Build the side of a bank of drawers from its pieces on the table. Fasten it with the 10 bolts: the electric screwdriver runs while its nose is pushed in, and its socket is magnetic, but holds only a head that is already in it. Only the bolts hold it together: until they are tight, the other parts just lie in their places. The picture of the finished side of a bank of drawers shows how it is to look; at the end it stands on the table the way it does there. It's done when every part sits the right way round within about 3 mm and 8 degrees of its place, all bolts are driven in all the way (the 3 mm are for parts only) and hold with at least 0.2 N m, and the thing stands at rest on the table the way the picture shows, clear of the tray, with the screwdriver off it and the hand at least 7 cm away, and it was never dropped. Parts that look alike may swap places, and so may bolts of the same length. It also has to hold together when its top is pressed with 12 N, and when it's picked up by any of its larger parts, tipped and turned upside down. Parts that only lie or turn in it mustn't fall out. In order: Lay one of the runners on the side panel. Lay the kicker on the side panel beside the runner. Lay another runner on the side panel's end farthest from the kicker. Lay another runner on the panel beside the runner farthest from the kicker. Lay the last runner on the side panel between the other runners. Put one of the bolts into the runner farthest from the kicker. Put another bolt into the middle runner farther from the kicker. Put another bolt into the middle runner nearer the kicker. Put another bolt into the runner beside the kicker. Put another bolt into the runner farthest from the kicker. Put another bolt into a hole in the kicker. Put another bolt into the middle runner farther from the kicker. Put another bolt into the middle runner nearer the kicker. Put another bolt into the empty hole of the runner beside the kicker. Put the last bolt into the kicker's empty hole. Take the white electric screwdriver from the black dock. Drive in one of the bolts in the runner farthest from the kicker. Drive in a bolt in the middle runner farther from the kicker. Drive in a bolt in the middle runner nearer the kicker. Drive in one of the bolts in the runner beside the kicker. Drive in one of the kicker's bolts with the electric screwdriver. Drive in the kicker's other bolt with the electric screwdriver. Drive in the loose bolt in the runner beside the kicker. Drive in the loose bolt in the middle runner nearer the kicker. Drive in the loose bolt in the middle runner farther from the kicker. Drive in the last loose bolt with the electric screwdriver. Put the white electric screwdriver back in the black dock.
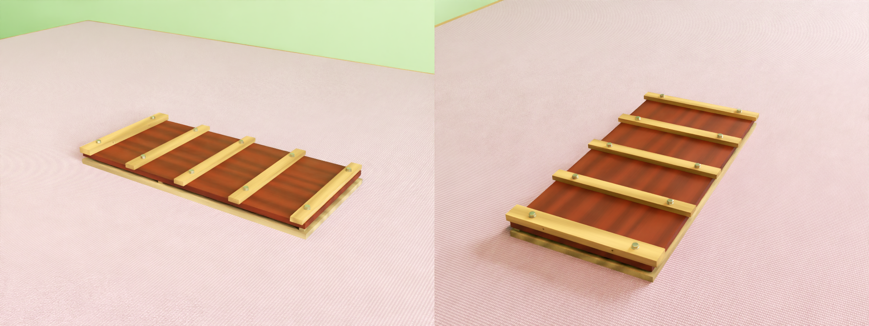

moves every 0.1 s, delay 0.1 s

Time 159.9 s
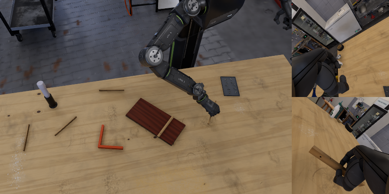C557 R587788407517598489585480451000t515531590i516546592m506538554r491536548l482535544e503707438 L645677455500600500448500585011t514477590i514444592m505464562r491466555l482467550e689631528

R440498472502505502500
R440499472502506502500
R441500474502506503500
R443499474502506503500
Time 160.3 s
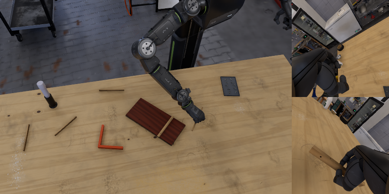C557 R565788397514599491581483445000t515531590i516546592m506538553r491536548l482535544e495699443 L645677455500600500448500585011t514477590i514444592m505464562r491466555l482467550e689631528

R445500474502506504500
R450502476503506504500
R458506480502506504500e501498498
R469511485502504503500
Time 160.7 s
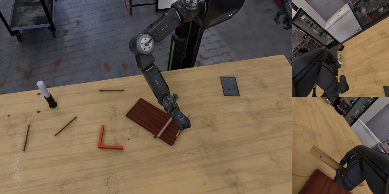C557 R546788388510599493578488438000t515531590i516546592m506538553r491536548l482535544e493694444 L645677455500600500448500585011t514477590i514444592m505464562r491466555l482467550e689631528

R480516491501503502500
R489517496
R495515499500501501500
R499512501
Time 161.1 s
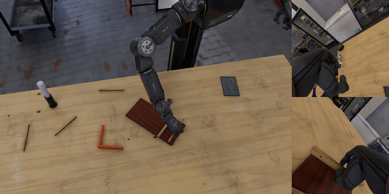C557 R539794384508600494576490436000t515531590i516546592m506538554r491536548l482535544e494696443 L645676455500600500448500585011t514477590i514444592m505464562r491466555l482467550e689632528

hold
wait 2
R500499502
hold
hold
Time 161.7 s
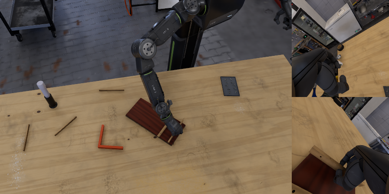C557 R538797384507600494576491436000t515531590i516546592m506538554r491536548l482535544e495699442 L645677455500600500448500585011t514477590i514444592m505464562r491466555l482467550e689632528

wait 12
Rt501504498
hold
hold
hold
hold
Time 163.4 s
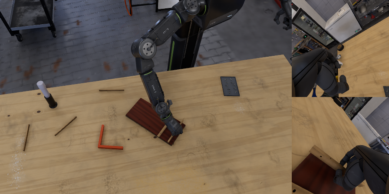C557 R538797384507600494576491435000t515531590i516546592m506538554r491536548l482535544e495699442 L645677455500600500448500585011t514477590i514444592m505464562r491466555l482467550e689632528

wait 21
R500500501499500501500
R500502501
R500504502498501501500
R500505502498501501500
R499504502
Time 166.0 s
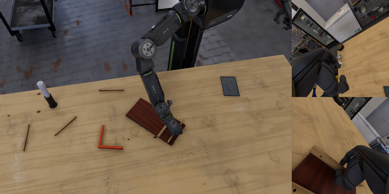C557 R538798384506600493576491435000t515531590i516546592m506538554r491536548l482535544e495699443 L645677455500600500448500585011t514477590i514444592m505464562r491466555l482467550e689632528

R500503502499500501500
R500502502
hold
R500500501
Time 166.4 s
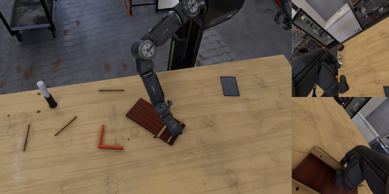C557 R538799384505600492575491435000t515531590i516546592m506538554r491536548l482535544e495701443 L645677455500600500448500585011t514477590i514444592m505464562r491466555l482467550e689632528

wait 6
Ri501496497
hold
Rt500503499
Ri500496498
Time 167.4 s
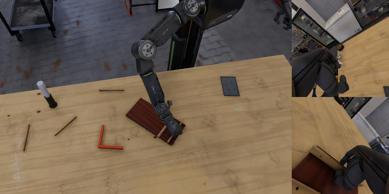C557 R538799384505600492576491435000t515531590i516546591m506538553r491536548l482535544e495701443 L645677455500600500448500585011t514477590i514444592m505464562r491466555l482467550e689632528

hold
hold
hold
hold
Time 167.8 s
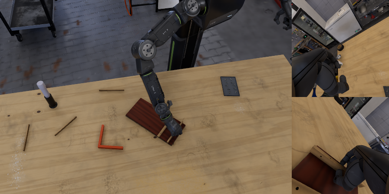C557 R538799384505600492576491435000t515530590i516546592m506538553r491536548l482535544e495701443 L645677455500600500448500585011t514477590i514444592m505464562r491466555l482467550e689632528

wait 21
Rt500504498
hold
hold
hold
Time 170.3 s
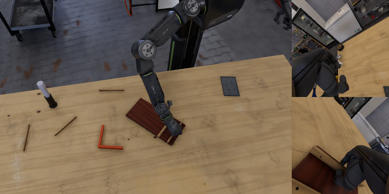C557 R538799384505600492576491435000t514531590i516546592m506538553r491536548l482535544e495701443 L645677455500600500448500585011t514477590i514444592m505464562r491466555l482467550e689632528

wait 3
B500501499
B500502499
hold
hold
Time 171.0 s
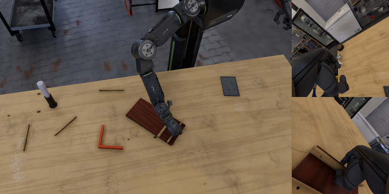C557 R538799385505600492575491435000t514531590i516546592m506538553r491536548l482535544e495701443 L645677455500600500448500586011t514477590i514444592m505464562r491466555l482467550e689632528

hold
hold
hold
hold
